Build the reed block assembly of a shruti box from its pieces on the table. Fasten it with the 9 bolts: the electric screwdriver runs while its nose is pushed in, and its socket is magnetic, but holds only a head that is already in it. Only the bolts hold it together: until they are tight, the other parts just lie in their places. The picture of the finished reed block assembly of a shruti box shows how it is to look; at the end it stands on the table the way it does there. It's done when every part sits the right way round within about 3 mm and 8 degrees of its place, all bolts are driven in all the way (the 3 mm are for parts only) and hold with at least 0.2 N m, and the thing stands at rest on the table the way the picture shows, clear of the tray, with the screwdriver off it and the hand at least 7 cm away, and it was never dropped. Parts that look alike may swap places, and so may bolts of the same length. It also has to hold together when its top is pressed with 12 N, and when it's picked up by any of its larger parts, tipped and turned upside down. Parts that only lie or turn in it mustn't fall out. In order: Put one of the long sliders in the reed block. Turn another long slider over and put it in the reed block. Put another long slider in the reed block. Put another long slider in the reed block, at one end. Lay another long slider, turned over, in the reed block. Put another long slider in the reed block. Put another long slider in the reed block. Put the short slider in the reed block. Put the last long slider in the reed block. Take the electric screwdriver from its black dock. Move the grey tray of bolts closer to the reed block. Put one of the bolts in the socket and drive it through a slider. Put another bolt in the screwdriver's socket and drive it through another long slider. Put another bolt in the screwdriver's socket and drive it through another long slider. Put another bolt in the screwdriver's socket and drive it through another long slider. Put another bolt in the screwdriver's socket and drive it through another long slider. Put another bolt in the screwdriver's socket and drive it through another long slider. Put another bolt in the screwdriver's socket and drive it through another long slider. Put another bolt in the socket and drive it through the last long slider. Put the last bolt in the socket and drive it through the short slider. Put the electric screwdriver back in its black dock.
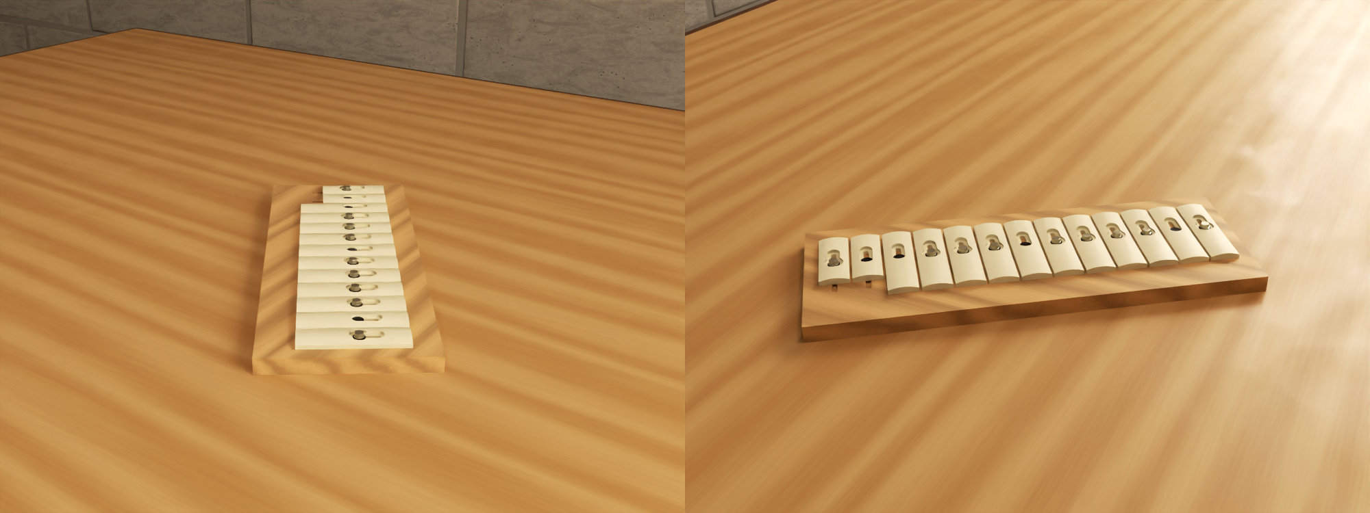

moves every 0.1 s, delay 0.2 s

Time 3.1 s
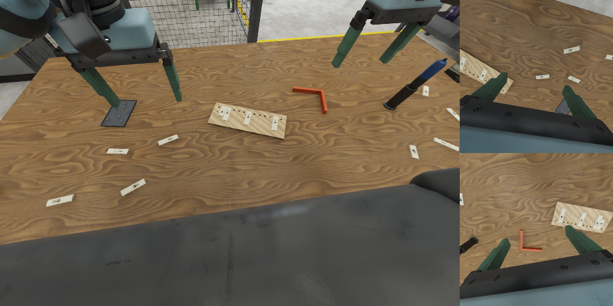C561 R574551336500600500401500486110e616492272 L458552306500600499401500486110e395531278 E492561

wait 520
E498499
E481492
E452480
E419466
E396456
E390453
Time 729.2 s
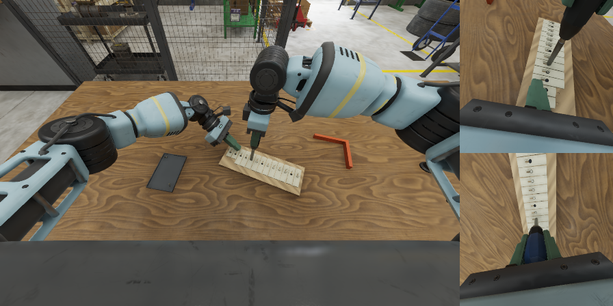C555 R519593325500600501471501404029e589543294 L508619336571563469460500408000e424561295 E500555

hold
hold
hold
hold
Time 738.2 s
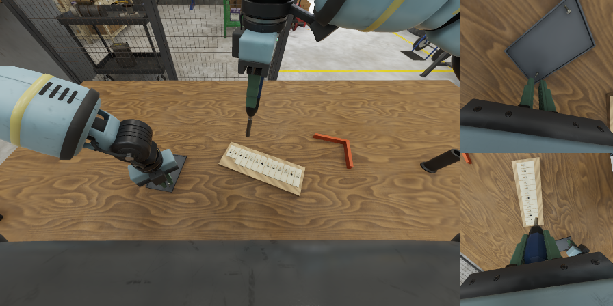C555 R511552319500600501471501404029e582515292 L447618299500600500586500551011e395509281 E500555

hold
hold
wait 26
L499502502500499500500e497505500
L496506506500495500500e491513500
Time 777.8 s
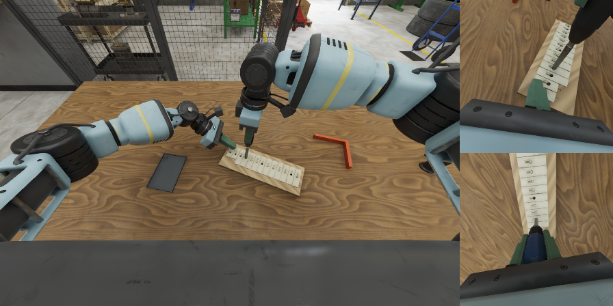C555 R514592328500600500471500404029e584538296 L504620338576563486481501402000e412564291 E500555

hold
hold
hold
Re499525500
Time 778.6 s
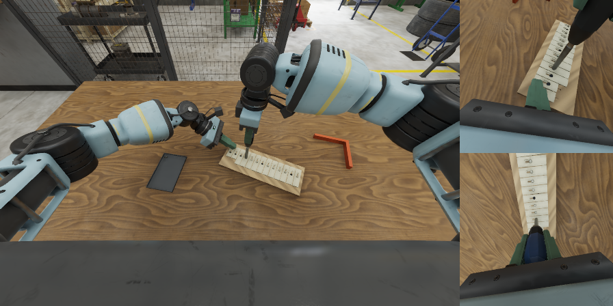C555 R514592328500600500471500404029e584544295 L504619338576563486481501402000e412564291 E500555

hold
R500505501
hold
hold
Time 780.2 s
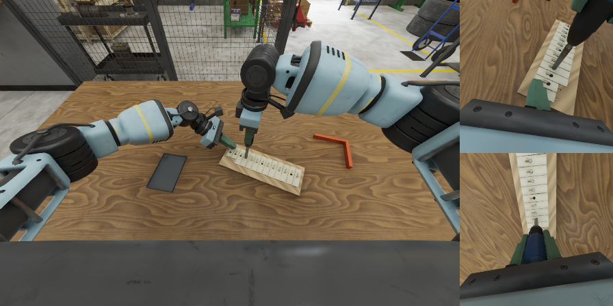C555 R514593328500600500471500404029e584544295 L504620338576563486481501402000e412564291 E500555

R500506501
hold
hold
hold
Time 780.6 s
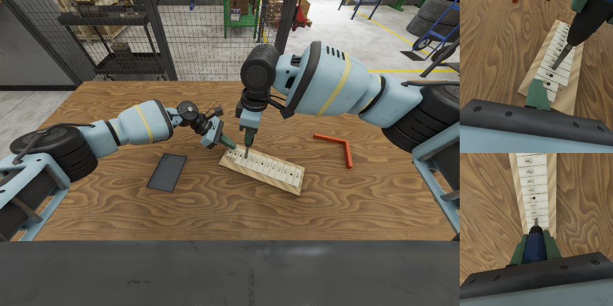C555 R514593328500600500471500404029e584544295 L504620338576563486481501402000e412564291 E500555

hold
hold
hold
R501505501
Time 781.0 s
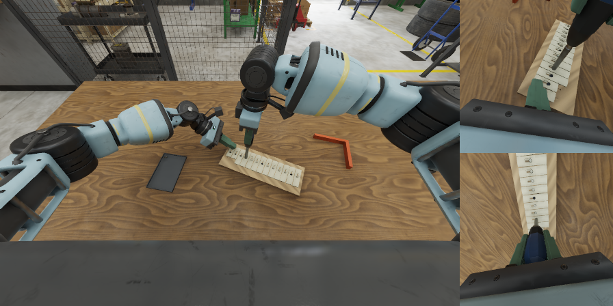C555 R514593328500600500471500404029e584544295 L504620338576563486481501402000e412564291 E500555

hold
hold
hold
hold
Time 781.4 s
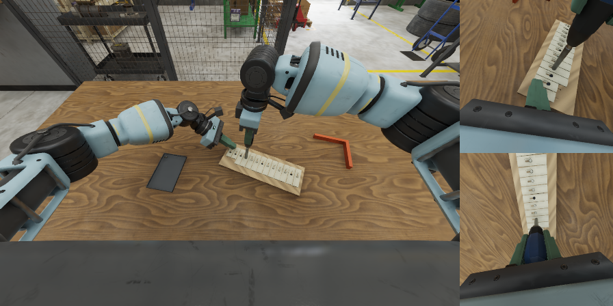C555 R514593328500600500471500404029e584544295 L504620338576563486481501402000e412564291 E500555

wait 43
R501502501
R501490500
R500477500 L499504500
R498467499
R496462498 L498501499
R497457495e497476500 L495492499
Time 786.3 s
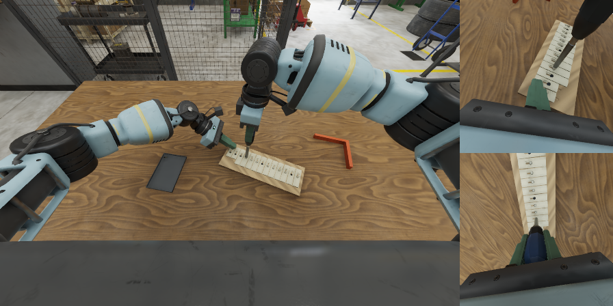C555 R514589327500600500471500404029e584542295 L504619338576563486481501402000e412564291 E500555

R498453491e498470499 L489482499500500504507
R497451487e498462496 L475480498502499510500
R496453486e497460494 L462486496503498516504
R497460488e498466494 L454489496503498518500e473465496
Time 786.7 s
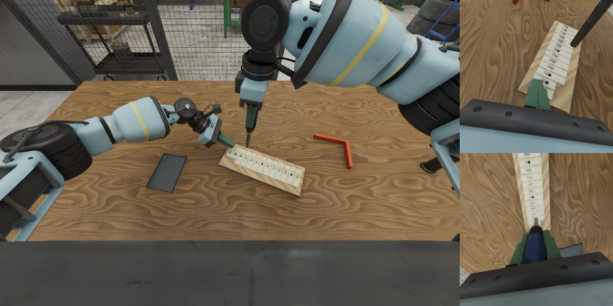C555 R513567324500600500471500404029e583527295 L500615337573567486481500402004e406557290 E500555

R499476491e500478494 L449498492502499519500
R501489495 L447500492502499519500e473476493
R500491499 L449492495504498519503
L449497493503498519500
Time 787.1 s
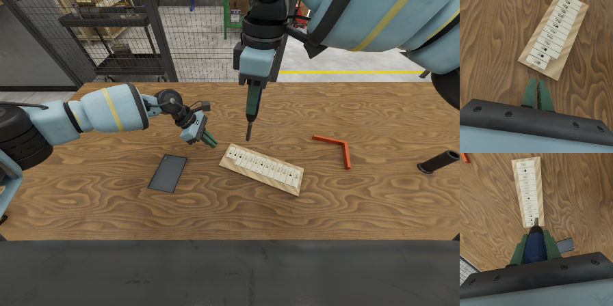C555 R512553319500600500471500404029e582516292 L479611335553584491484500401006e395543287 E500555

L448504492502499519500
L446505493502499519500
L446506493502498520504e488484490
L451507493502498518500
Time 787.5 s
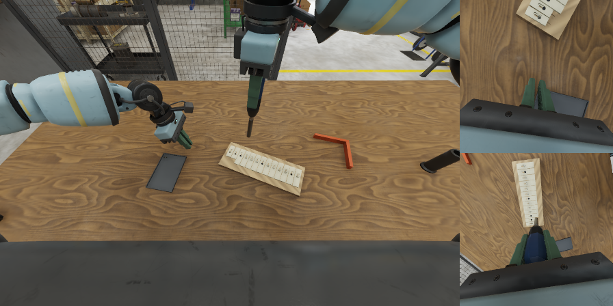C555 R512552319500600500471500404029e582516292 L459611332531595496487500401008e389536284 E500555

L459509495502499516500
L475515497500499510500
L491517499500500503500
L498512499
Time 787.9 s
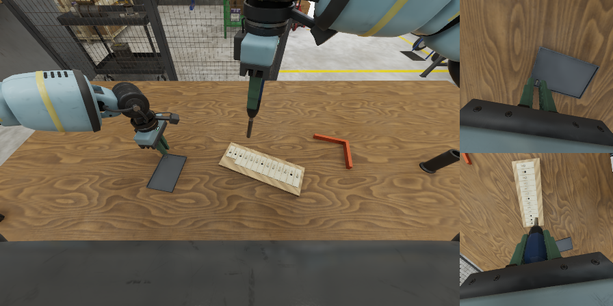C555 R512553320500600500471500404029e582516293 L437615330504600500489500401012e384532280 E500555

hold
hold
hold
hold
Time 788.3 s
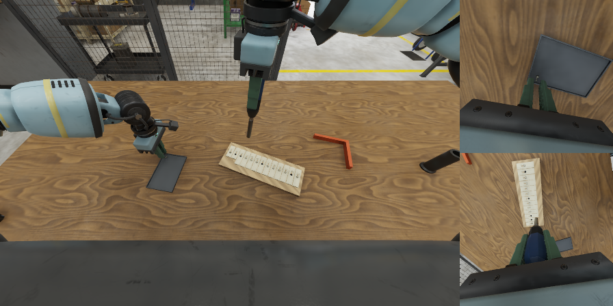C555 R512553320500600500471500404029e582516292 L435620329501600500489500401012e384534280 E500555

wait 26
L500501500
L502505500
L504509500500501501500
L503509499e505501504
L501506499
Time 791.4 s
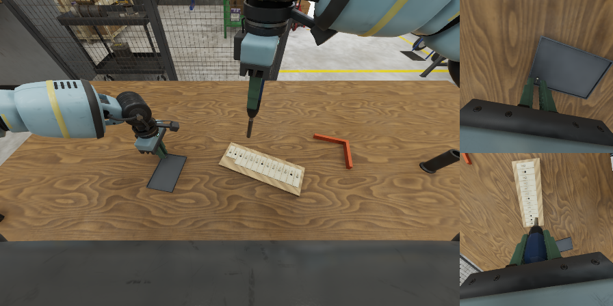C555 R512553320500600500471500404029e582516292 L436622329501600500488500401012e385535281 E500555

L501502500
L500501500
L500501498
L499500496
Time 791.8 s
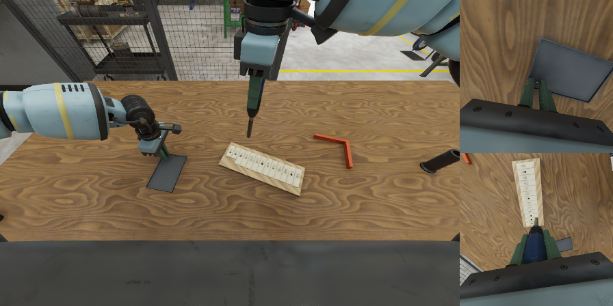C555 R512552319500600500471500404029e582516292 L436623329501600500488500401012e386534281 E500555

L499500495
L499500496
L500500496
L500499496
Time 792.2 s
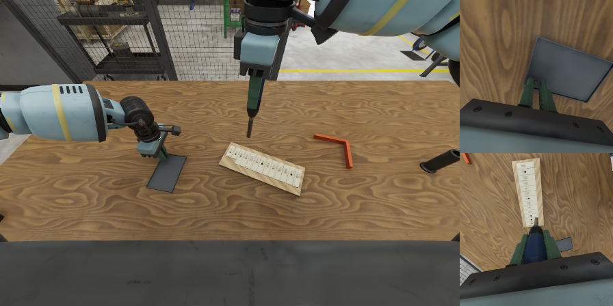C555 R512552319500600500471500404029e582516292 L436623327501600500488500401012e385534281 E500555

hold
L499499500500503500504
L497494501500512500500
L496489503500520500509
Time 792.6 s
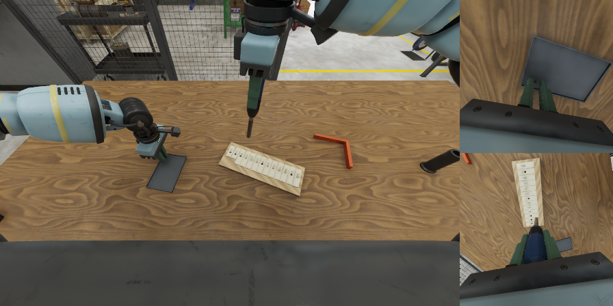C555 R512553319500600500471500404029e582516292 L436623326501600500488500401012e384534280 E500555

L495489504500526500500
L495493504500527500500
L497497503500516500500
Le501497501
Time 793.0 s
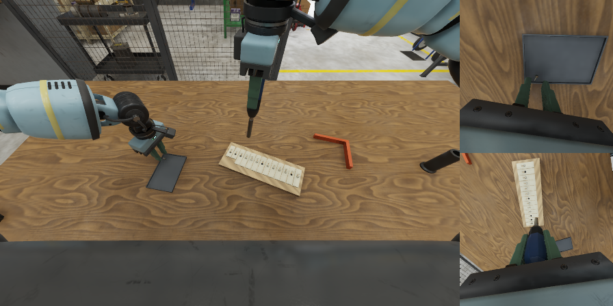C555 R512553319500600500471500404029e582516292 L434619328501600500457500410022e383533279 E500555

hold
L500499500500500500500
hold
hold
